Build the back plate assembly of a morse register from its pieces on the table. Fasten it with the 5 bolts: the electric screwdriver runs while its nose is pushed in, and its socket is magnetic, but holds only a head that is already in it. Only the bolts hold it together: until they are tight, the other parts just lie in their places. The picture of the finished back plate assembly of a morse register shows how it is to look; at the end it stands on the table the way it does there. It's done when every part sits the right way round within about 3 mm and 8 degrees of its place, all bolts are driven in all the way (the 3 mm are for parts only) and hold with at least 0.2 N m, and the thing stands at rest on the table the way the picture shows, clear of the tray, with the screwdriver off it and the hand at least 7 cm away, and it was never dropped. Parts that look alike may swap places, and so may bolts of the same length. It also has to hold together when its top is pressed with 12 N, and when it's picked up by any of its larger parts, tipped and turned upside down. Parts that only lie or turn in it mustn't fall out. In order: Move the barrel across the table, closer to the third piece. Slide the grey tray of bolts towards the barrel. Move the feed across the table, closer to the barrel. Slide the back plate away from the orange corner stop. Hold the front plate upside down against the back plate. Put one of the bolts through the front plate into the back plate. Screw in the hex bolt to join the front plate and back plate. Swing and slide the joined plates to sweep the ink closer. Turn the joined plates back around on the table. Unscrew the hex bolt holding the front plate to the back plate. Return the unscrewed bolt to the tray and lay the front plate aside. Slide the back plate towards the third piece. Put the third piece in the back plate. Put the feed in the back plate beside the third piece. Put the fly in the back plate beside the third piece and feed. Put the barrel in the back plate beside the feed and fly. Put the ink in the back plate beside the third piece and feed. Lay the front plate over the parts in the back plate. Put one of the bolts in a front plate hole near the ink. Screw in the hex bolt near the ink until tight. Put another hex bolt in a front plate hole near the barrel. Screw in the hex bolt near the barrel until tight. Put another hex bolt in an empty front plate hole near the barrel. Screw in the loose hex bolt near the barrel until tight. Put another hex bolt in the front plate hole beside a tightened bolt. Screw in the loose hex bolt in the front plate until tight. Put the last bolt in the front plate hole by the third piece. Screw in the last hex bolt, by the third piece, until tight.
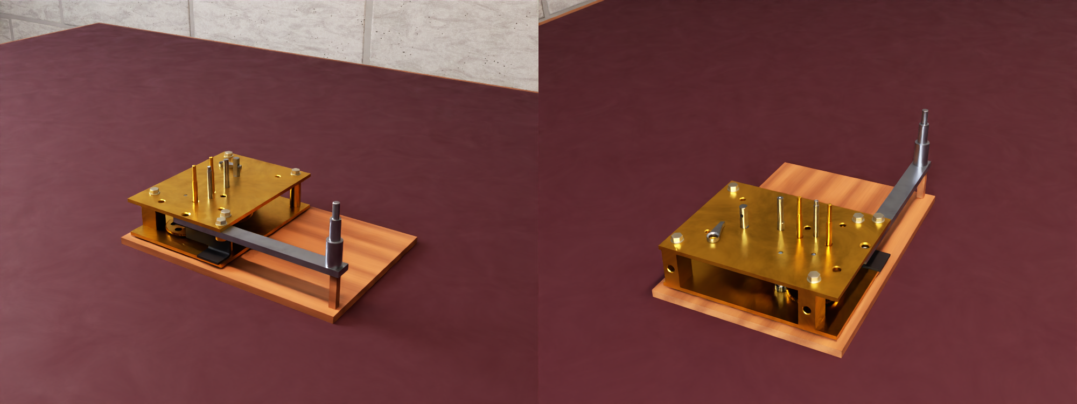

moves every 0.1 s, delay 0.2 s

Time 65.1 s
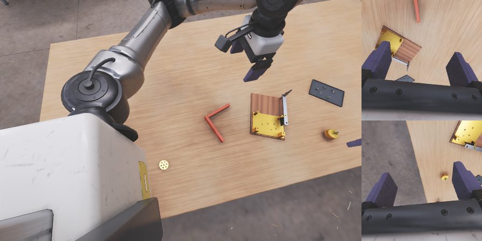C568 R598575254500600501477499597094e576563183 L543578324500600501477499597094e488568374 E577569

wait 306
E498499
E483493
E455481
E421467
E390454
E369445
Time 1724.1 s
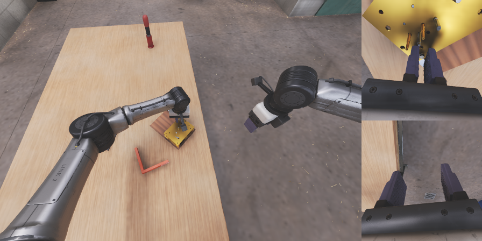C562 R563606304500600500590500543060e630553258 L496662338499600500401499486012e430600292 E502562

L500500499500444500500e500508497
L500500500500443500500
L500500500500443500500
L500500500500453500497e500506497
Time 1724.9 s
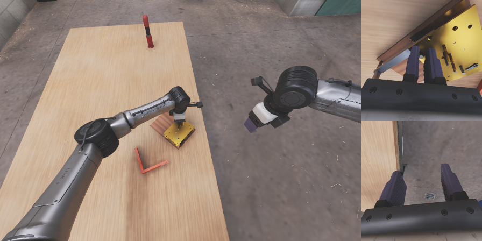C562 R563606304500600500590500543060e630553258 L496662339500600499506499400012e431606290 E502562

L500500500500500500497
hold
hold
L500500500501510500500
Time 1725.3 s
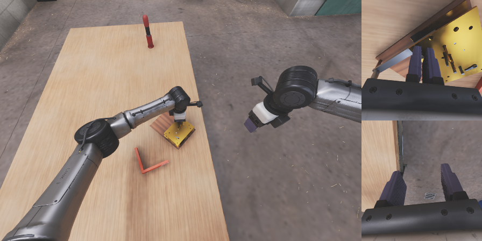C562 R563606304500600500590500543060e630553258 L496662339500600499507499400006e431606290 E502562

L500500500501532500500
L500500500500550500500
L500500501500557500500e500489505
L500500500500559500500
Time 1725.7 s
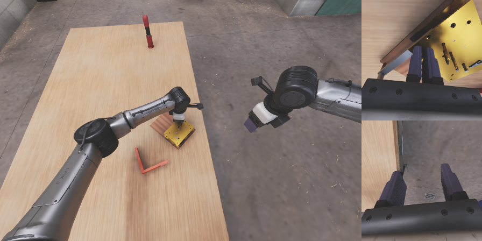C562 R563606304500600500590500543060e630553258 L496662339500600500486500401006e431605290 E502562

L500500500500559500500
L500500501500559500500
L500500501500559500500e500491504
L500500501500559500500
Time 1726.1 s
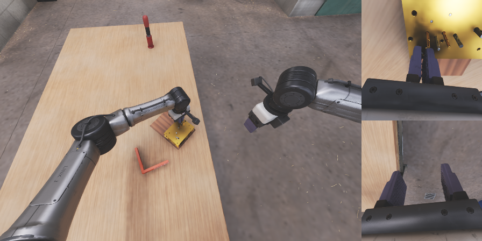C562 R563606304500600500590500543060e630553258 L496662338500600500416500446006e430602291 E502562

L500500501500559500500
L500500501501559500500e500492503
L500500501501559500500
L500500501501559500500
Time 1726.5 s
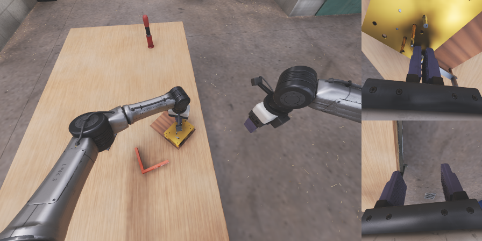C562 R563606304500600500590500543060e630553258 L496662338500600499404500530006e430598293 E502562

L500500500500559500500
L500500500500559500500e501492503
L500500500501558500500
L500500500501559500500
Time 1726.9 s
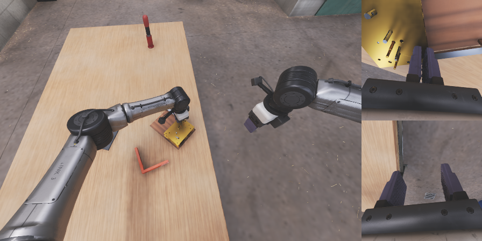C562 R563606304500600500590500543060e630553258 L496662338500600500462500592006e430596294 E502562

L500500500500559500500
L500500500500559500500e501494502
L500500500500559500500
L500500500500559500500
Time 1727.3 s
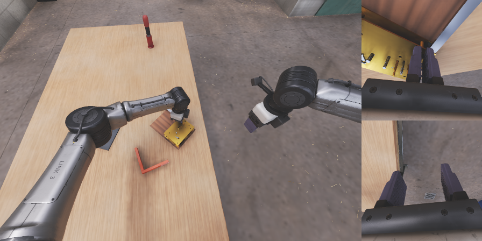C562 R563606304500600500590500543060e630553258 L495662338500600500546500589006e430593294 E502562

L500500500500559500500e501495502
L500500500500559500500
L500500501500559500500
L500500501500550500506
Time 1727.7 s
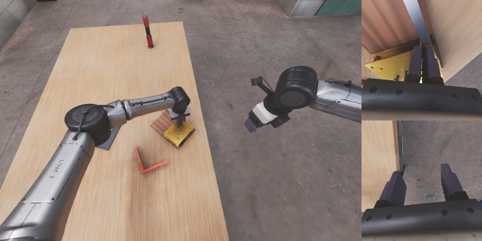C562 R563606304500600500590500543060e630553258 L495662338500600500598500522006e431591295 E502562

L500500501500528500500
hold
hold
hold
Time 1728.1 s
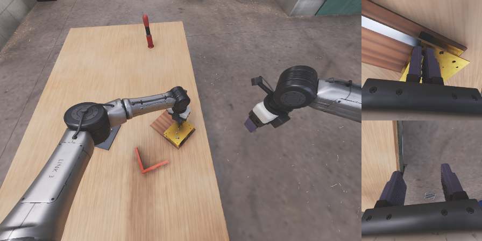C562 R563606304500600500590500543060e630553258 L495662338500600500590500456006e431590295 E502562

hold
hold
hold
hold
hold
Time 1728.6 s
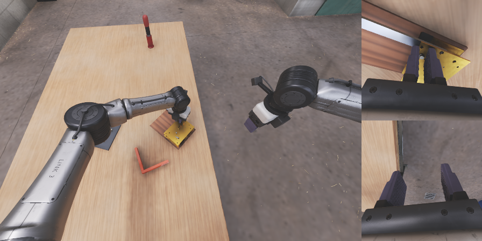C562 R563606304500600500590500543060e630553258 L495662339500600500590500456012e431590295 E502562

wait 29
L500500500500485500500e500497500
L500500500500461500500
L500500500500446500500
L500501500500442500500e499504499
L500500500500441500500
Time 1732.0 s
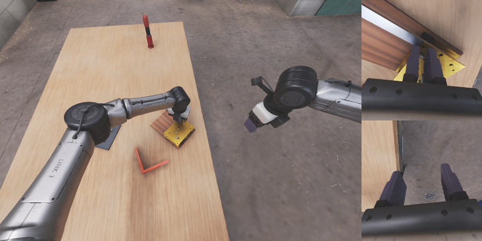C562 R563606304500600500590500543060e630553258 L495662339500600500598500481012e431590295 E502562

L500500500500441500500
L500500500500441500500e499503499
L500500500500441500500
L500500500500441500500
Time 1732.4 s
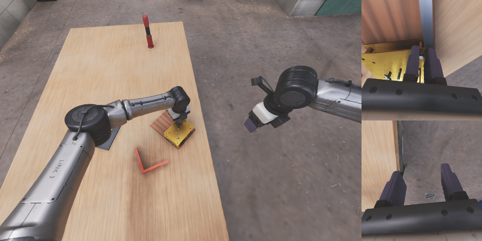C562 R563606304500600500590500543060e630553258 L495662338500600500578500562012e431592295 E502562

L500501499500441500500
L500500499500441500500e500504499
L500500500500441500500
L500499501500441500500
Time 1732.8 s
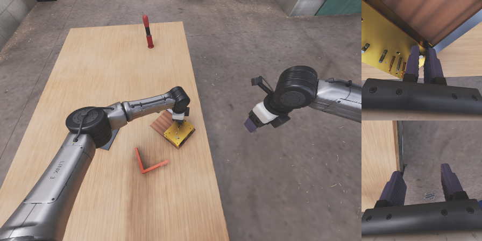C562 R563606304500600500590500543060e630553258 L496662338500600501502499600012e430594294 E502562

L500500500500441500500e500505498
L500500500500441500500
L500501500500442500500
L500500500500441500500
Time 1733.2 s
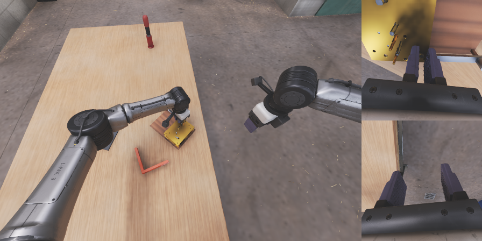C562 R563606304500600500590500543060e630553258 L496662338499600500425499566012e430597293 E502562

L500500499500441500500e500505498
L500500499500441500500
L501499500500441500500
L501500500500442500500
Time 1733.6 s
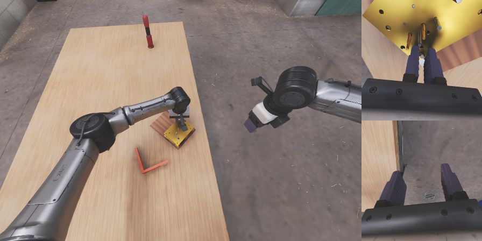C562 R563606304500600500590500543060e630553258 L496662338499600500401499485012e430600292 E502562

L500500500500441500500e500507497
L500500500500441500500
L499500501500441500497
L500500500500456500497
